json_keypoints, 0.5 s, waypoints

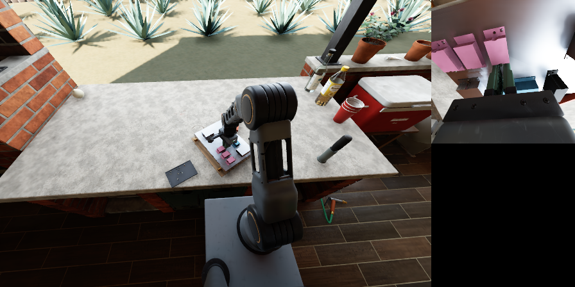R 477 68 57, -2 3 -100, 85 52 -1, 6. Base. Head -4 54. Camera 13 161 716, 59 -4 -81, -7 -100 0
{"arm": {"points": [479.7, 64.3, 177.1, 465.7, 60.7, 57.3, 487.9, 74.4, 57.1]}, "base": [0.0, 0.0, 0.000], "head": [-0.069, 0.943]}

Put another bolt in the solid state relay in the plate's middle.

{"arm": {"points": [479.6, 64.4, 172.8, 468.3, 62.4, 53.0, 485.3, 72.9, 52.8]}, "head": [-0.071, 0.943]}
